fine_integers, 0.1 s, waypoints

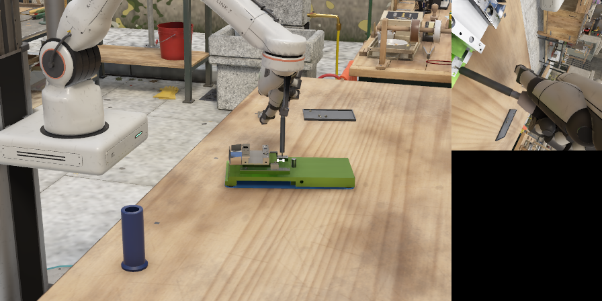R 626 112 917, 48 75 -46, -88 44 -19, 0, tips 93 135 113, 31 49 92, 8 49 79, -17 49 74, -40 56 85. Base. Camera 949 -1615 1415, -27 90 -34, 96 29 0
62561,11196,91707,-11949,17077,4864,0,9318,13495,11284,3067,4908,9177,788,4948,7854,-1685,4879,7372,-4024,5560,8482,0,0,0

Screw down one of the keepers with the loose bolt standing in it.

63023,9714,92242,-11115,16877,6032,84,9098,13594,11294,3074,5091,8911,763,5269,7852,-1734,5030,7207,-4027,5643,8398,6,-29,0
